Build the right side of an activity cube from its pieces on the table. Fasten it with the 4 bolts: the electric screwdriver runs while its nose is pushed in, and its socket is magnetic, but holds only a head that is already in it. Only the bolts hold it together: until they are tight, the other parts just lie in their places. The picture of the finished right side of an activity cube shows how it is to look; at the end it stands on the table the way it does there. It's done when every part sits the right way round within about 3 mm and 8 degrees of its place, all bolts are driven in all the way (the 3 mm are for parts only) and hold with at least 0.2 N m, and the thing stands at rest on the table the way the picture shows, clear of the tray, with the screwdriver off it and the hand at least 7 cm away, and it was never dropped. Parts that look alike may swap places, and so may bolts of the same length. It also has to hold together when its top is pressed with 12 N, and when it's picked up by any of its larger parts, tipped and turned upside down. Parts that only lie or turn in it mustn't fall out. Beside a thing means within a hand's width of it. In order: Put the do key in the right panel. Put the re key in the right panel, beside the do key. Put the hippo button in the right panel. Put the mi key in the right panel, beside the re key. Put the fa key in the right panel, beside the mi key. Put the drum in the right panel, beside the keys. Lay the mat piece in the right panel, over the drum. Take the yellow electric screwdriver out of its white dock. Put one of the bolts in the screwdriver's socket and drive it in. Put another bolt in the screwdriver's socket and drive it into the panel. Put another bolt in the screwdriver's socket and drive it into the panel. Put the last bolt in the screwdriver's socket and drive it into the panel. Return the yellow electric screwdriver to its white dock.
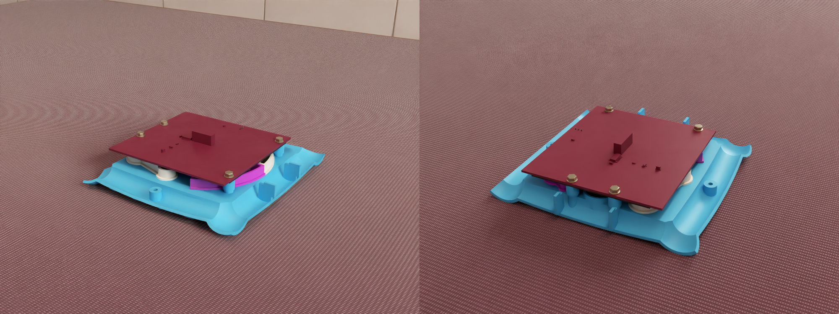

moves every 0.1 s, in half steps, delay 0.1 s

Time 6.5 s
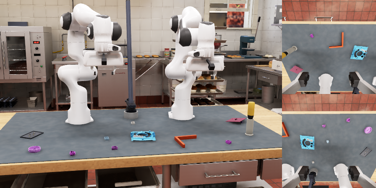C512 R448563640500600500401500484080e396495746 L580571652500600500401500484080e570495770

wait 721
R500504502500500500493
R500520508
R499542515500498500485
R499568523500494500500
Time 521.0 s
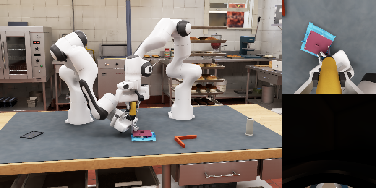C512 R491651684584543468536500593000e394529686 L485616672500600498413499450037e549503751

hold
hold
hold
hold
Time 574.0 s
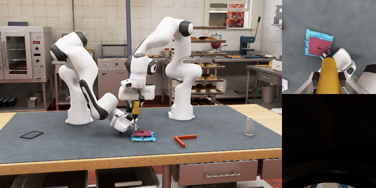C512 R491651684584543468536500593000e394529686 L489613666493600507405495470037e551503749

hold
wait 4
L498498500
L495500503498500498500
L493502506495500497500
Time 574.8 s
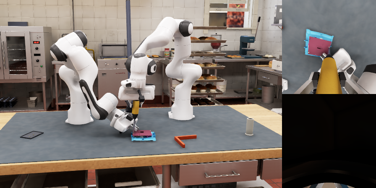C512 R491651684584543468536500593000e394529686 L489613666493600506405495470037e551503749

L495502505
L498502502
hold
hold
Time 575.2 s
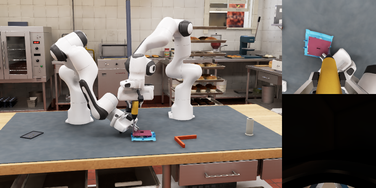C512 R491651684584543468536500593000e394529686 L488614667494600505405496470037e551503749

L500500500
L500502500
L502502500
hold
L502502500
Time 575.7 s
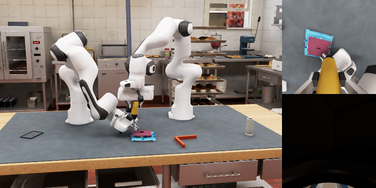C512 R491651684584543468536500593000e394529686 L488614667494600505405496470037e551503749

L502502500
L502500498
hold
L500500498
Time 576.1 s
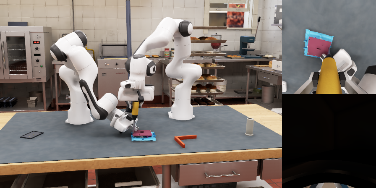C512 R491651684584543468536500593000e394529686 L488614667494600505405495470037e551504749

L500500500500496498500
L500502500500488498500
L500502500500482498500
L500502500500478498500
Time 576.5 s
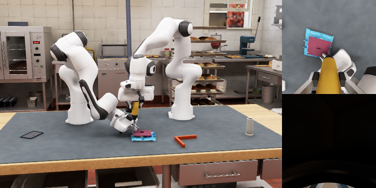C512 R491651684584543468536500593000e394529686 L488614667494600505406496466037e550504748

L502502500500478498500
L502500500502478498500
L502502500502478498500
L500502500499478496500
